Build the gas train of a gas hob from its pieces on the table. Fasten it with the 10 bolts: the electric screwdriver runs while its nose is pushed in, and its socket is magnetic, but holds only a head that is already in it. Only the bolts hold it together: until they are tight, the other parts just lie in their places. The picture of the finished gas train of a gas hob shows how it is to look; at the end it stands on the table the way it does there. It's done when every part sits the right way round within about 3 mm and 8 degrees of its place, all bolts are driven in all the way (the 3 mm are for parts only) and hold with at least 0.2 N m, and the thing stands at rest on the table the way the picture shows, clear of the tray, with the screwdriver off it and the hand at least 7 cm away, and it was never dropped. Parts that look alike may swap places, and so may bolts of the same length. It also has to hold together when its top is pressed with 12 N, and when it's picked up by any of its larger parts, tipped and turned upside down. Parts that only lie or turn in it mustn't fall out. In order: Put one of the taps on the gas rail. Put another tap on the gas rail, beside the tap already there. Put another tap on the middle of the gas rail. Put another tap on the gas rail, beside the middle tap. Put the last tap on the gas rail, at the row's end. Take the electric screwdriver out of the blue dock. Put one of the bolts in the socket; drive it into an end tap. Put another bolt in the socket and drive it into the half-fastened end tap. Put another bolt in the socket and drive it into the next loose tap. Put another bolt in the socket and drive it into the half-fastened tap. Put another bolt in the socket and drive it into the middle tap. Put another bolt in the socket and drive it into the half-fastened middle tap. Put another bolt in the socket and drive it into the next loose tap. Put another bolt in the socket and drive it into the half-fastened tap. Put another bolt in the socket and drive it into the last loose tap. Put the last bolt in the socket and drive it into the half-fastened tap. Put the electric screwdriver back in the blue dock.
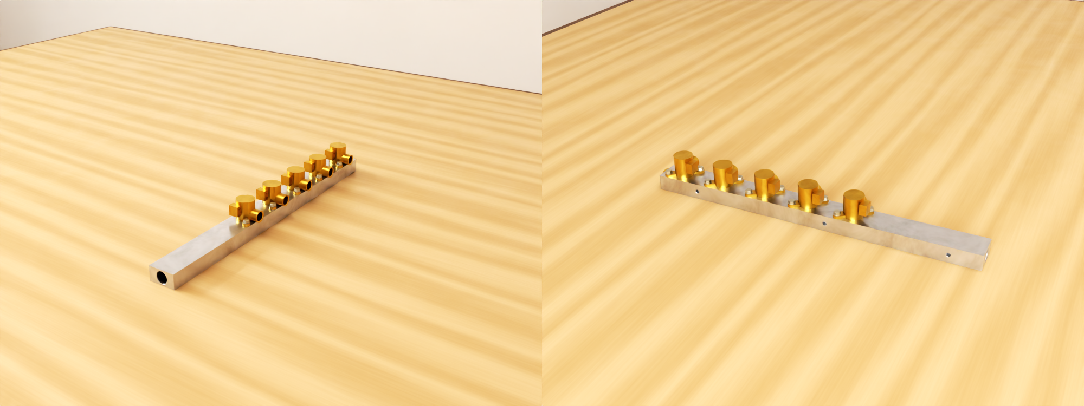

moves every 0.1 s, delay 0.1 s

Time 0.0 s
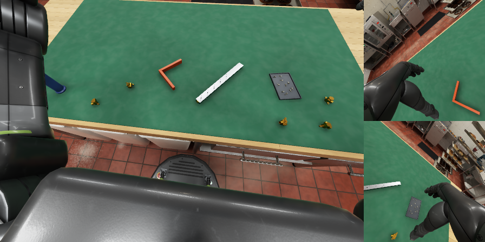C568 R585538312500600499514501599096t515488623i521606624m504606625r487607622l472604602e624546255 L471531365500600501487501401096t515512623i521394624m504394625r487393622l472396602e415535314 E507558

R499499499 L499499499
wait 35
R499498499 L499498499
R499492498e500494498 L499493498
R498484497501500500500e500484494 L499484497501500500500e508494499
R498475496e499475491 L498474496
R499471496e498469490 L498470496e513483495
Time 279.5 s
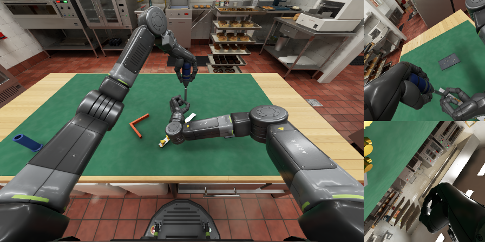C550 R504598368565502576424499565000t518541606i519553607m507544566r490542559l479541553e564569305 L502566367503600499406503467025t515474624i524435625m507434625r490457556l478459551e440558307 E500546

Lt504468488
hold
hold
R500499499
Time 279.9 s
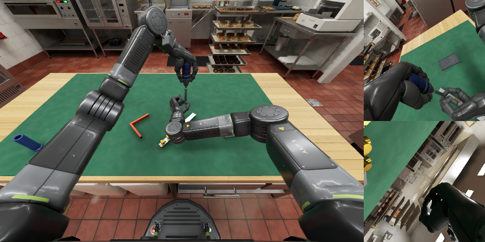C550 R504598368565502576424499565000t518540606i519554607m507544566r490542559l479541553e564569305 L502566367503600500406503467025t516474624i524435625m507434625r490457556l478459551e440558307 E500546

R500501499
R500503499
R500505499
R500507499
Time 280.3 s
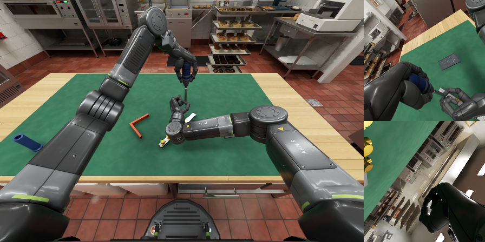C550 R504599368565502576424499565000t517541606i519554608m507544566r490542559l479541553e564570305 L502566367503600499406503467025t516474624i524435625m507434625r490457556l478459551e440558307 E500546

R500509499
R500510499t500502499
R500510499
R500498499
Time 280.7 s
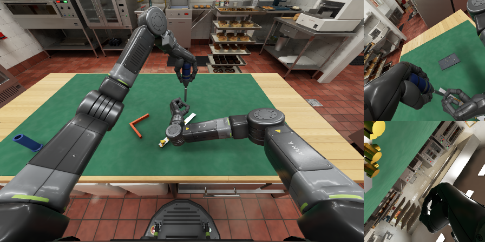C550 R504603368565502576424499565000t518541605i519553607m507544566r490542559l479541553e563572304 L502566367503600499406503467025t516474624i524435625m507434625r490457556l478459551e440558307 E500546

hold
hold
hold
hold
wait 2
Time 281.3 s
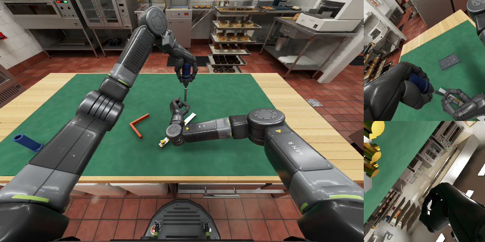C550 R504602368565502576424499565000t518541605i519553607m507544566r490542559l479541553e564572305 L502566367503600499406503467025t516474624i524435625m507434625r490457556l478459551e440558307 E500546

hold
hold
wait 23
R498499496t501506497i501495497l500500501
R495499492t502512493i502489493
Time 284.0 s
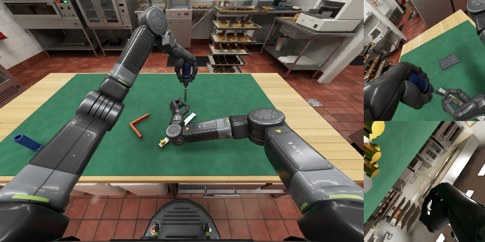C550 R504602367565502576424499565000t518541605i520553607m507544566r490542559l479541553e564572305 L502566367503600499406503467025t516474624i524435625m507434625r490457556l478459551e440558307 E500546

R493499487499500502500t503517489i503485489m500501499r500500499l500500499
R494499482496500505500i503486490m500501498r500501498l500501498
R500499479492501509500i503485490m500501497 L500500498500499500500
R508499478488501514500r500501498e518501497 L500505497500497500500
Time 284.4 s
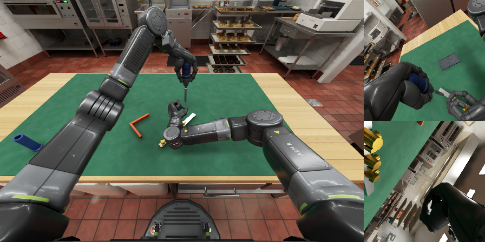C549 R506604365564511576424498565000t517543605i519552607m507545565r490543557l478541552e568575308 L506568370503600499406503466025t516474624i524435625m507434625r490457556l478459551e445560311 E500546

R518499479485501519500t503517489l500500499 L499513495500494500500
R527499481482501523500 L498521494500490500500
R533500483479501525500t503517488i503485489m500500499 L497528492500486500500
R535500485478501526500t503517488i503484489e554498481 L498534490501483500500
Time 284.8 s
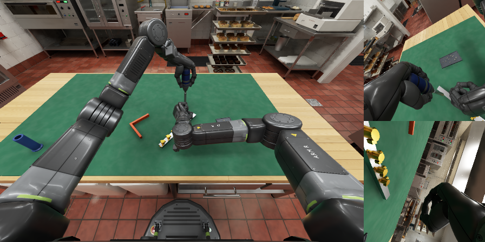C549 R515606357556547568426492567000t517543606i519552607m507545563r490543556l478541551e584576304 L505576368503600500411503454025t516474624i524435625m507434625r490457556l478459551e440569309 E500546

R535501485478501525500 L498537488501483500500
R536500484479501525500 L498539488500483500500
R536500484479502526500t503518487i503484488 L498536489500485500500
R536501486479502526500t503517488i503485489 L499533490500488500500
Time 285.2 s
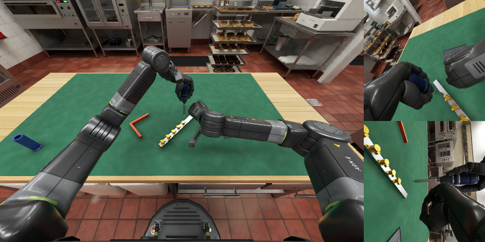C550 R523606347538578550430488571000t517543606i520551608m507545563r490543556l478541551e597573292 L501588361503600501422503437025t516474624i524435625m507434625r490457556l478459551e432578302 E500546

R532502490478501525500e544487463 L500526493500492500500
R528503494478501526500m500500501 L499521496500495500500
R518503502478501526500 L499513498500497500500
R508505509478501526500 L498509499
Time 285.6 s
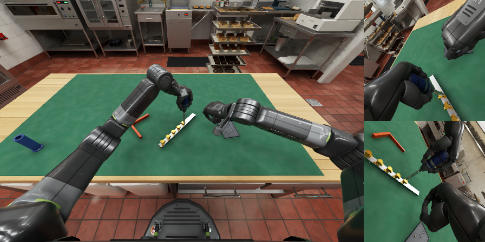C550 R534609343502598518437487576000t517543606i519551608m507545563r490543556l478541551e617569276 L501600359503600501430503429025t516474624i524435625m507434625r490457556l478459551e429588297 E500546

R499504517478501526500 L498504499
R492505523479501526500
R489506526479501527500 L499498499
R488506526479501526500
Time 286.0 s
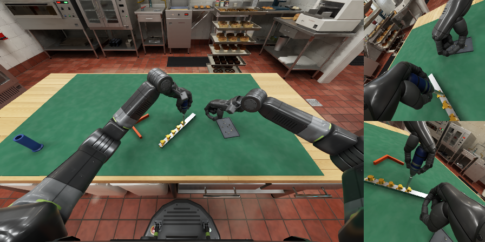C550 R531611351467594489442489581000t517543606i519551608m507545563r490543556l478541551e613572278 L500602359503600501430503429025t516474624i524435625m507434625r490457556l478459551e429589296 E500546

R487506525478501526500
R486505524478501526500
R485506524479502526500
R485507523479502525500
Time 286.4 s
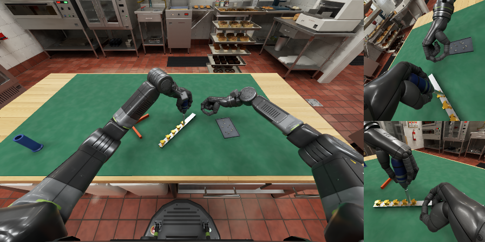C550 R525613361437569464447494584000t517543606i519551608m507545563r490543556l478541551e600581286 L500602359503600501430503429025t516474624i524435625m507434625r490457556l478459551e429588296 E500546

R483508520480501524500
R482507515483501520500
R481505509488501515500
R482503502492501510500
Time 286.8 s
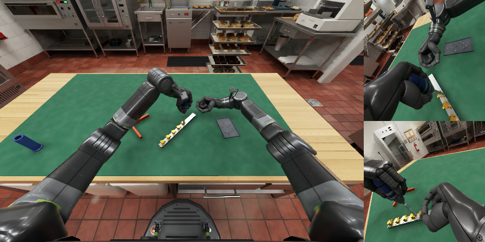C550 R517615367421537452448500586000t517543606i519551608m507545563r490543556l478541551e582586294 L500602359503600501430503429025t516474624i524435625m507434625r490457556l478459551e429588296 E500546

R485501497495501506500 Lt503468488
R488500495
R492498496
R496498497
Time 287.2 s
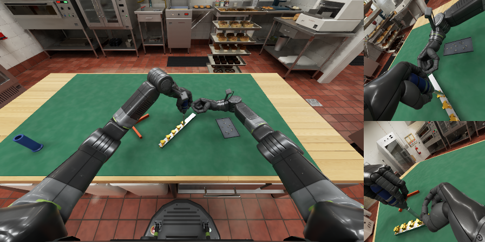C550 R512615366418531451449501586000t517543606i519551608m507545563r490543556l478541551e579588294 L501602359503600501430503429025t516474624i524435625m507434625r490457556l478459551e429588296 E500546

hold
hold
hold
hold
hold
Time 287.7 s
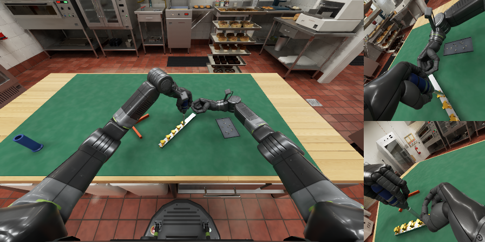C550 R512615366418531451449501586000t517543606i519551608m507545563r490543556l478541551e579589293 L501602359503600501430503429025t516474624i524435625m507434625r490457556l478459551e429588296 E500546

hold
hold
hold
hold
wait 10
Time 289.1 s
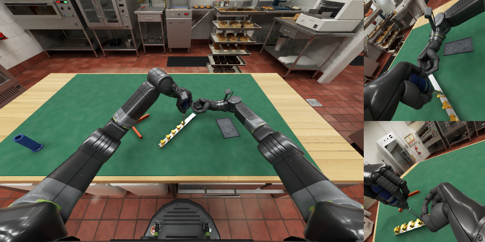C550 R512615366418531451449501586000t517543606i519551608m507545563r490543556l478541551e579589293 L501602359503600501430503429025t516474624i524435625m507434625r490457556l478459551e429588296 E500546

hold
hold
hold
hold
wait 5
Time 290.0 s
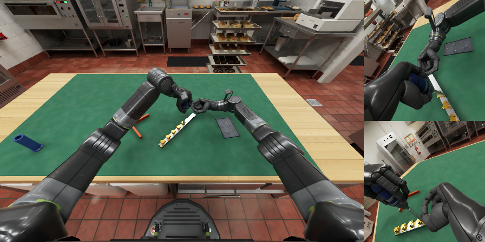C550 R512615366418531451449501586000t517543606i519551608m507545563r490543556l478541551e579589293 L501602359503600501430503429025t516474624i524435625m507434625r490457556l478459551e429588296 E500546

hold
hold
hold
hold
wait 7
